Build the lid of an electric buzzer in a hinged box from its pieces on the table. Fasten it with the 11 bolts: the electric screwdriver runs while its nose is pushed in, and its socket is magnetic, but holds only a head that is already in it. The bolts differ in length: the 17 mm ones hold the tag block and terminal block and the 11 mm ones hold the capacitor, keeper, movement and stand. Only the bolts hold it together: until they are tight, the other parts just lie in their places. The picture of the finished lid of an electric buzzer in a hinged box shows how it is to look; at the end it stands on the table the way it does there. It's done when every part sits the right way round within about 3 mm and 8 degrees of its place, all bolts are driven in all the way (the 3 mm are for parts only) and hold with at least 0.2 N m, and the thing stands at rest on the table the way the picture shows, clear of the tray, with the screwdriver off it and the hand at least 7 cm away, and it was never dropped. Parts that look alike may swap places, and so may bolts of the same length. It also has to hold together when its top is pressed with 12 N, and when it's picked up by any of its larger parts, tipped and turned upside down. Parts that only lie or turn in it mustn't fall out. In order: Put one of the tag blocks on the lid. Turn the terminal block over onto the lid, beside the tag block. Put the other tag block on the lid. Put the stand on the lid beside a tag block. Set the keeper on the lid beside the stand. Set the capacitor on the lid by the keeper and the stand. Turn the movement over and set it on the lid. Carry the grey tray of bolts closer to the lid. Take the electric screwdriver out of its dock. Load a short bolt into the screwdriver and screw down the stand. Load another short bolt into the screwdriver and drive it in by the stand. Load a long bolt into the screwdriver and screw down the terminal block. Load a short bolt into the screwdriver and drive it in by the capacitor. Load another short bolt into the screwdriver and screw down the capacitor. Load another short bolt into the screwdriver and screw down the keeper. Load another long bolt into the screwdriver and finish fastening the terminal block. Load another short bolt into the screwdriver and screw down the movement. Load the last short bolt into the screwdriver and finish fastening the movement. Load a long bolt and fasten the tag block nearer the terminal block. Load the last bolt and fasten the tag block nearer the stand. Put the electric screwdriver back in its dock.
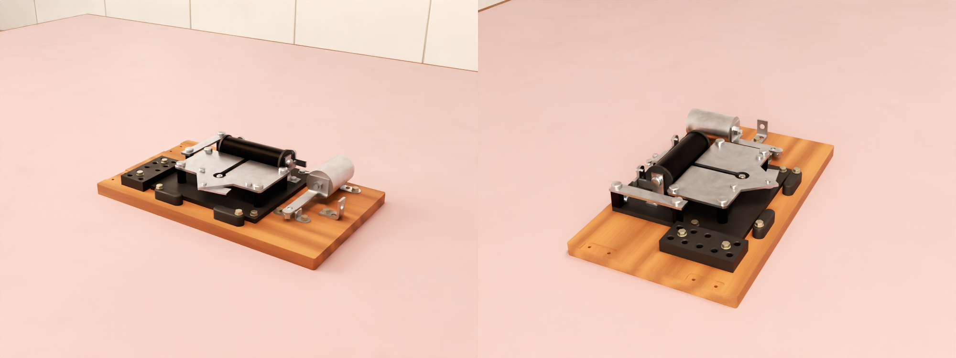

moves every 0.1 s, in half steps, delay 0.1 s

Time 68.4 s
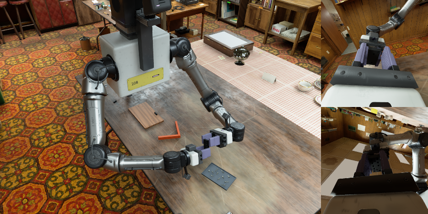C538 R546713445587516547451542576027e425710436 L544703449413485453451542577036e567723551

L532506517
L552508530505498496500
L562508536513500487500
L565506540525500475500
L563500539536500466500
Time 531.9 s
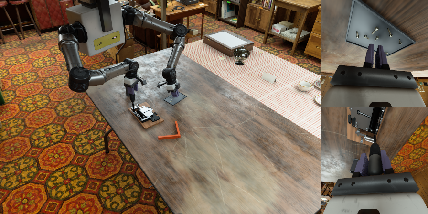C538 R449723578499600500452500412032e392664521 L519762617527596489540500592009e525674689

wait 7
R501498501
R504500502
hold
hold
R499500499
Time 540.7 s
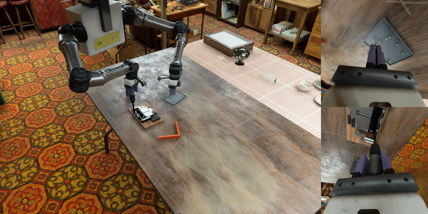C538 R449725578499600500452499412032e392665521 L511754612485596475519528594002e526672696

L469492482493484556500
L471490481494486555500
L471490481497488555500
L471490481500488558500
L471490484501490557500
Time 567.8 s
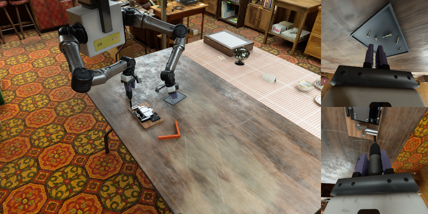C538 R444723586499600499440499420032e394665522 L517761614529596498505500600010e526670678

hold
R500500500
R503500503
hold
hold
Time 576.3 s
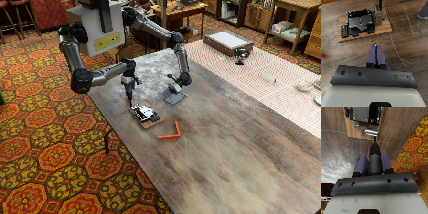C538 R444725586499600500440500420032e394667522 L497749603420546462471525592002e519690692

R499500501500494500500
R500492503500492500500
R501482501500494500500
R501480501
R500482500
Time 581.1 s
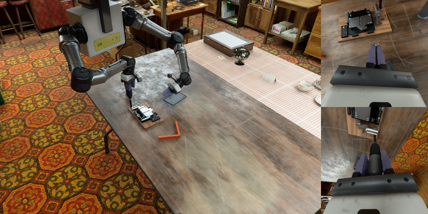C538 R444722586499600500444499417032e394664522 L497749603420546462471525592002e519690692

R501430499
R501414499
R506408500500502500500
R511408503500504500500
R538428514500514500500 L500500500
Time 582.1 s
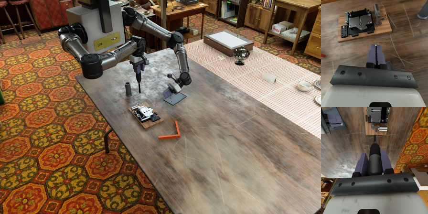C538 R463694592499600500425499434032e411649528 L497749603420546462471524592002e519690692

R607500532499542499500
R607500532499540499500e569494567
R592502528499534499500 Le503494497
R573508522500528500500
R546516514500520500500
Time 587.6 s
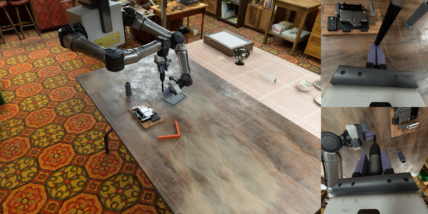C538 R497701603500600500412500453032e433652550 L497749605415547474470498595002e520687687

R503498503501460499500
R503498503501460499500
R503498503500462500500
R503498503501462501500e504492504
R503500503501460501500
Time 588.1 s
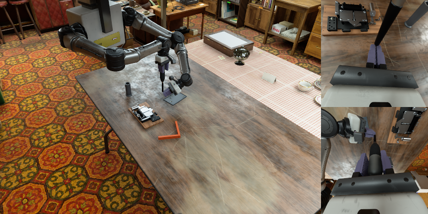C538 R497701604499600500434500425032e434652551 L497749605415547474470498595002e520687687

R503500503500460500500
R501500504501460499500
R501498504501460499500
R501498504500460500500
R501498504500462500500
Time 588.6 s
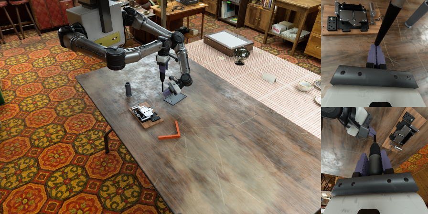C538 R497701605499600500466499406032e435651552 L497749605415547474470498595001e520687687

R503498503501462501500
R503498503501460501500
R501498504500460500500
R498498504501460499500e501492501
R500500503503464500500
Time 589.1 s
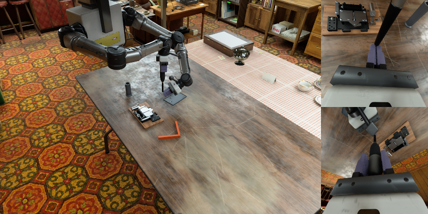C538 R497701606499600499501499400032e436651553 L497749605415547474470498595001e520687687

R501500501501482501500
R500500500501504501500
hold
hold
L501500499
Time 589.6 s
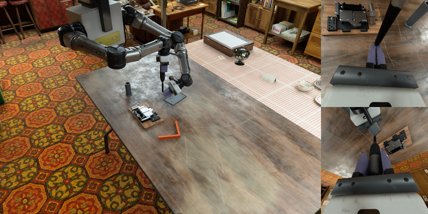C538 R497701606499600500510500400032e435650553 L497749605415546474470498595002e519686687

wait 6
R499498501501502501500
R500498500501516501500
R499496499501530501500
R499496496501538501500
R499496496501540501500
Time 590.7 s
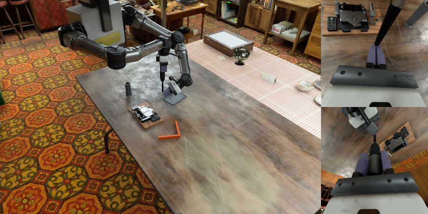C538 R497701606499600499495499400032e435651553 L497749605415546474470498595002e519687686

R499498496501540501500
R497498497501540501500
R497496497501540501500
R499496499501538501500
R500496500501518501500
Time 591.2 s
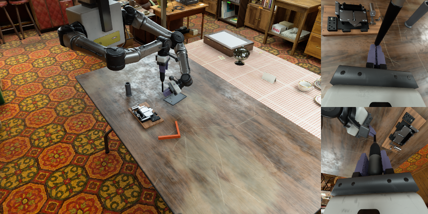C538 R497701605499600500460500408032e435652552 L497749605415546474470498595002e519687686

R500496500501496501500
hold
hold
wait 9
L500500500500498500514
L500502500500500500508
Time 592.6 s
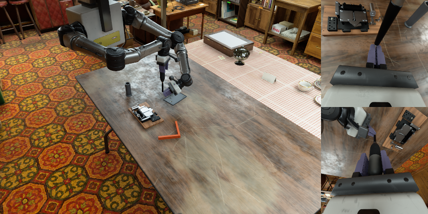C538 R497701605499600500459500409032e434652552 L497749605415546474470498595002e519686686

L500502500500500500500
R500498500
hold
hold
hold
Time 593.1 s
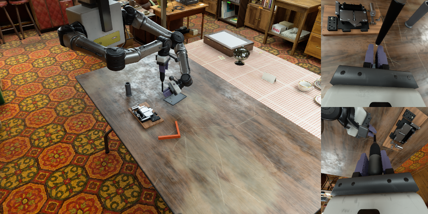C538 R497701605499600501459500409032e434652552 L497749605415546474470498595010e519687687

hold
hold
hold
hold
hold
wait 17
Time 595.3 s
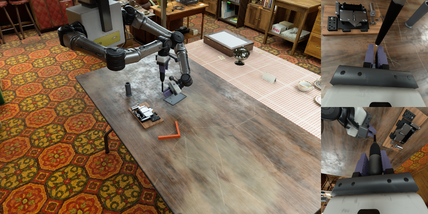C538 R497701605499600500459500409032e434652552 L497749605415546474470498595010e519687687

hold
hold
hold
hold
hold
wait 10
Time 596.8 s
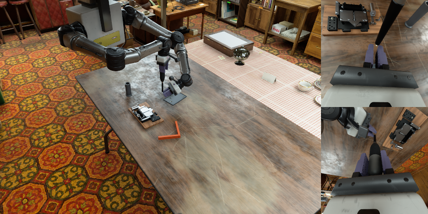C538 R497701605499600500459500409032e434652552 L497749605415546474470498595010e519687687

hold
hold
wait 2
R497484500 L511494503
R494464500 L528484509
R473466492499498499500e485476475 L536484512493504487500
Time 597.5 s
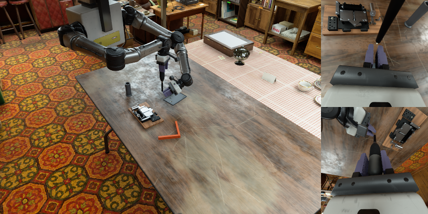C538 R497699605499600501459500409032e434652552 L498749606415546474470498595010e519686687

R440490483 L531494512484510468500e515474522
R413512475 L517504512479514457500
R406520476 L512508510477518453500
R403526476 L511512512479520451500
R402528474 L510510510480522450500
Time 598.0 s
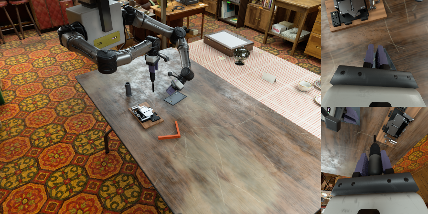C538 R479699600500600500459500409032e425650540 L504748609430567474484521596010e523680692

R406530473 L511510509483524450500e512468513
R409532476 L512510510483528450500
R427538481 L512508510487530451500
R456550489 L511508512490530452500
R482554495 L512508510494530450500
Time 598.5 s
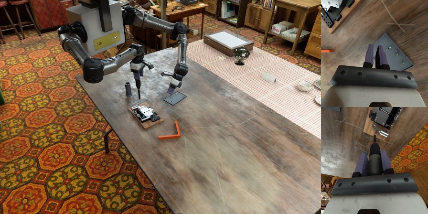C538 R457709594500600500459500409032e409655528 L507751611460588476520534592010e526673696

R496550498 L514508512496532452500
R499540499 L512506510499534452500
R500528500 L512506513502534452500
R500514500 L511510512506534453500e503488480
L512514510509532454500
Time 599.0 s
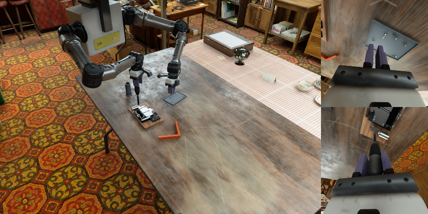C538 R456720593499600500459500409032e407663528 L510752615494598481558519579010e527669695

R501500499 L510524507507526463500
L505540506505516479500
L501544504505508490500
L500534500
L500518500
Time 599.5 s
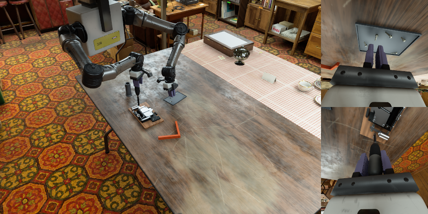C538 R456720593499600500459500409032e407663528 L511761616514598485573500568010e526671690

hold
hold
hold
hold
hold
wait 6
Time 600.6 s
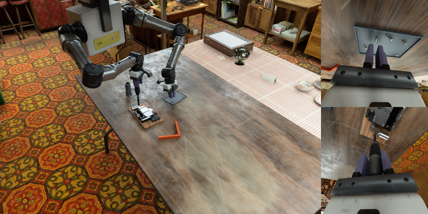C538 R456720593499600500459500409032e407663528 L512762616514598485573500569010e526673689

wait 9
R500500500
R499504501
R499506501
R500506500
R501506499
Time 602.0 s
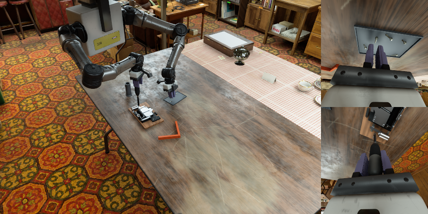C538 R456721594499600500459500409032e407664528 L511762616514598485573500569010e526673689

R500498500
hold
hold
hold
hold
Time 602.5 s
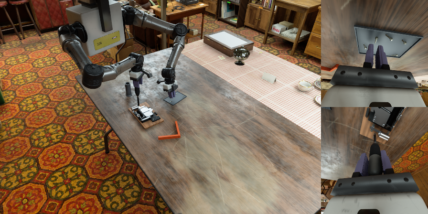C538 R456721594499600500459500409032e407664529 L511762616514598485573500569010e526673689

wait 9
R501500499
hold
R502500496
hold
R500500500
R498500504
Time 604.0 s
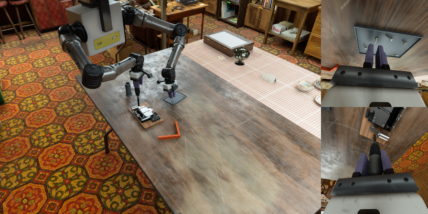C538 R456721593499600500459500409032e406664528 L511762616514598485573500569010e526673689

hold
hold
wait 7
R500500500
R500504500
R500508500
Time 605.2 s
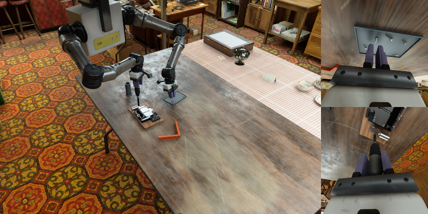C538 R456722593499600500459500409032e407664529 L512762616514598485573500569010e526673689

R500508500
R500498500
hold
hold
hold
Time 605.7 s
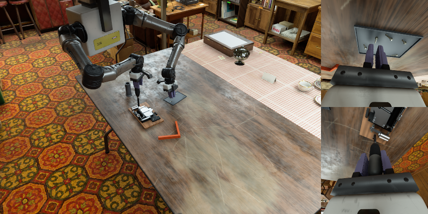C538 R456723593499600500459500409032e407665529 L511762616514598485573500569010e526673689

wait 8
R503500497
R504500496
hold
R500500500
R496498504
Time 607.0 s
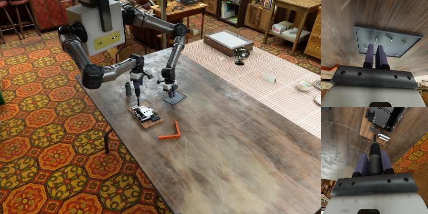C538 R456723593499600500459500409032e407665529 L511762616514598485573500569010e526673689

R493498507
hold
hold
R504500502
R506500503
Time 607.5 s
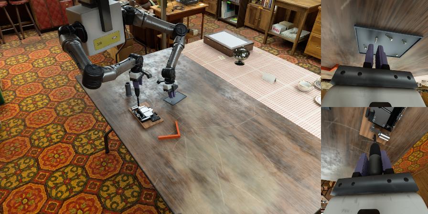C538 R455723594500600499459499409032e407665529 L512762616514598485573500569010e526673689

hold
R500500500
R497500494
R496500493
R496500496
